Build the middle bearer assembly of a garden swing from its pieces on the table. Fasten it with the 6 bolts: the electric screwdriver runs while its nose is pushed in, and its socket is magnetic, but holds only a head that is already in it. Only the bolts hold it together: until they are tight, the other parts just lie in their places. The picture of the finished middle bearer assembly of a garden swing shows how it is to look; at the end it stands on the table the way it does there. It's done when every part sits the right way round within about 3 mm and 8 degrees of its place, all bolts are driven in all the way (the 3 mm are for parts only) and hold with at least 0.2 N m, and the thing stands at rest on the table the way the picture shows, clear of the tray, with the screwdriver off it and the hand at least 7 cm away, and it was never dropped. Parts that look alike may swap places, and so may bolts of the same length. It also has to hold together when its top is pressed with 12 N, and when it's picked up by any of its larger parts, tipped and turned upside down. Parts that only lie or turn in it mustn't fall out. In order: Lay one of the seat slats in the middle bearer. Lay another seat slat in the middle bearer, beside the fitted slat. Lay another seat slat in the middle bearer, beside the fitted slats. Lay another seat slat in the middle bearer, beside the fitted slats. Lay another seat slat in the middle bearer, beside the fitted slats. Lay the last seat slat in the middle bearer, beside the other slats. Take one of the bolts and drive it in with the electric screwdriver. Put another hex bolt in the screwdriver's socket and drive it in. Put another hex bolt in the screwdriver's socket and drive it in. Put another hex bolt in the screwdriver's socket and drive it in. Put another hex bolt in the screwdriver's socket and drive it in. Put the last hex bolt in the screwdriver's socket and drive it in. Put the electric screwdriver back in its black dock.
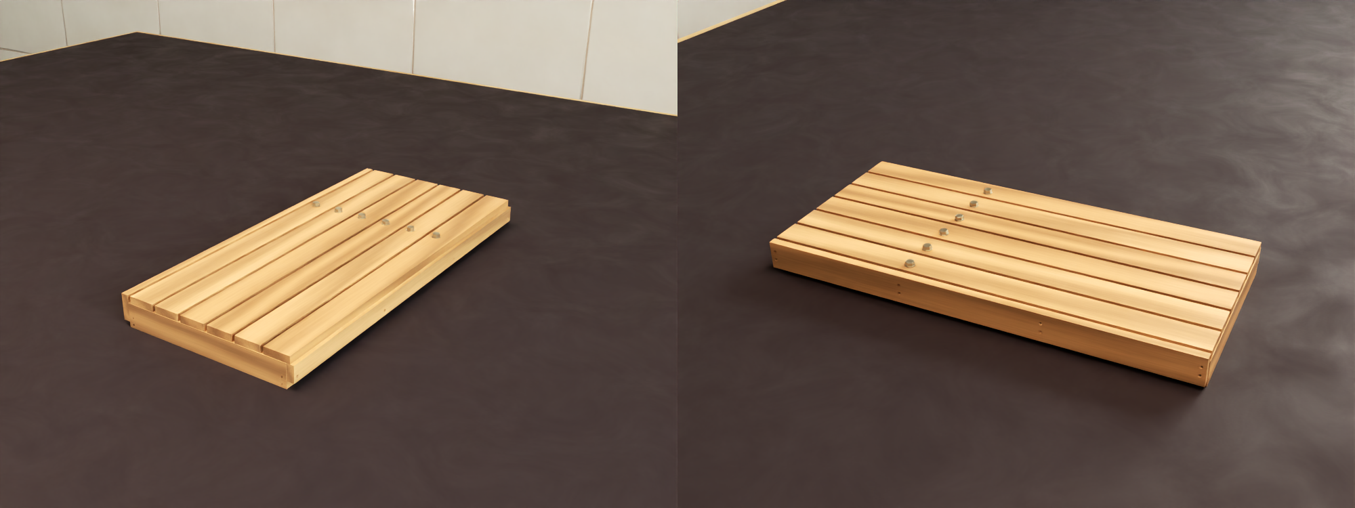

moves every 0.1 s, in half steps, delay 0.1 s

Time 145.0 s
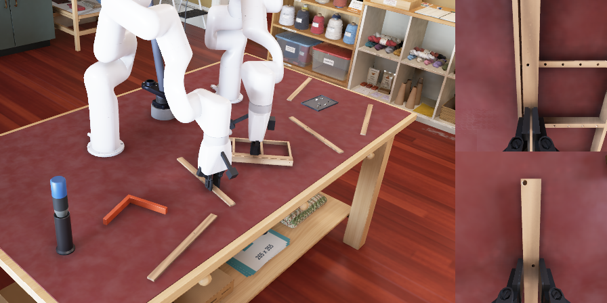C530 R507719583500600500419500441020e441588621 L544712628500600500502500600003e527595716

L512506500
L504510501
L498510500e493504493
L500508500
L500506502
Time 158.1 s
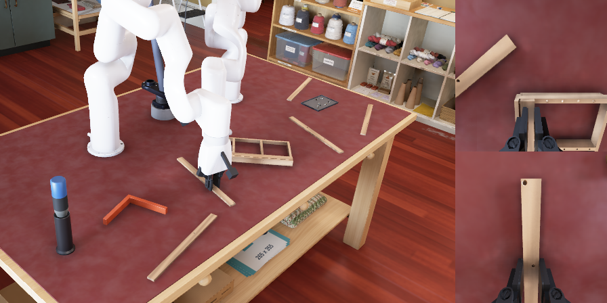C530 R507719583500600500419500441020e441588621 L504712630500600500502500600008e516594717

L500498500
hold
hold
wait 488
R500494500 L500494500
R500480500 L500484500
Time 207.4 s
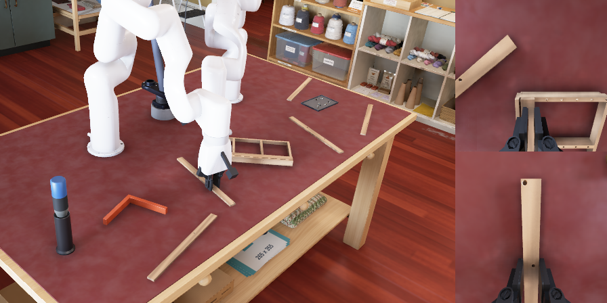C530 R507719583500600500419500441020e441588621 L504711630500600500502500600008e516593718

R506460497500498498500 L504464501503496504526
R517442493499494492500 L513444506508486509500
R534426484497490484500 L528430509513476516500
R553418477498484474500 L538428512518470523500
R566420473499478468500 L545434515521466527500
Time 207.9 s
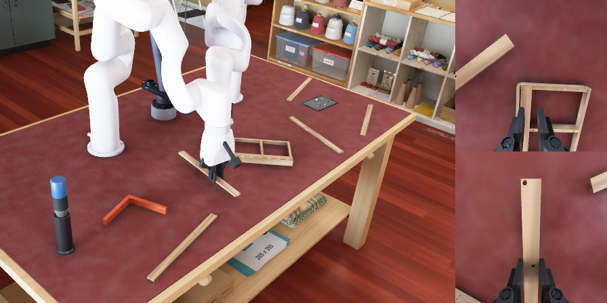C530 R511708582506600499421504438020e434585623 L506701631495600504493496600023e518591722

R570428472500476464500 L547442516521464529500
R567436475500476462500 L543446517519464531500
R562438481502478461500 L546448519517464532500
R559438490504478463500 L543448517516466532500
R554434495504476463500 L543452517514466532500
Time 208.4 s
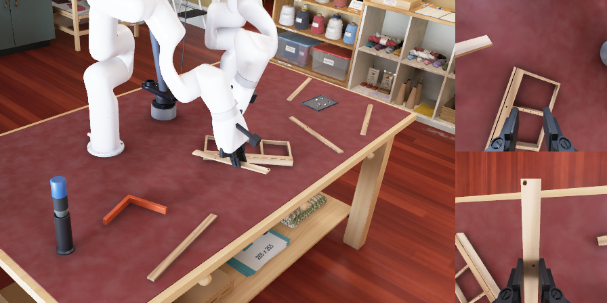C530 R527690576536593503440526424020e430584624 L517686635467594513467476591034e525589726

R545436503506476464500 L543456515510466533500
R540434507508476464500 L541456513508466533500
R536434510510478464500 L539458514506466534500
R533436515512476463500 L539460514506468534500
R530436523512476465500 L538458512503468532500
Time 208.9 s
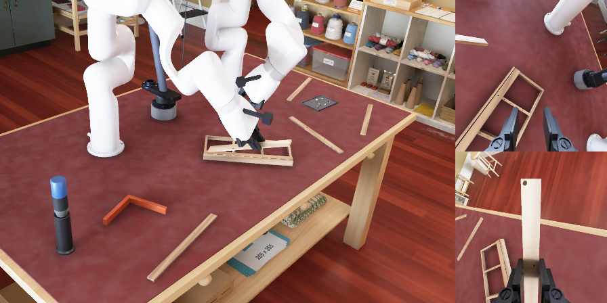C530 R539673576561577518468545417020e428583624 L527674639440580506452458577034e530588729

R527434528515476467500 L540456511501468532500
R520436533515478469500 L540456511497468531500
R514436534515478469500 L538458512497470529500
R509440539517478469500 L536456510495470529500
R503440544519478470500 L536456510495470529500
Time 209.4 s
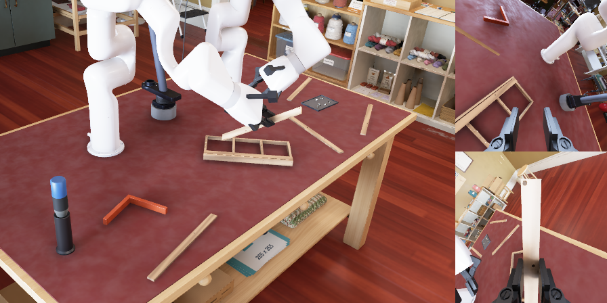C530 R545658583574557537496558419020e426583624 L536664642423563489446445564034e534586735

R496440551521478470500 L538458512492470528500
R493440554522478472500 L537460514490472526500
R489440557522476472500 L535458512488472526500
R488438563522476474500 L536460510488472526500
R488438573524478476500 L534460507488472526500
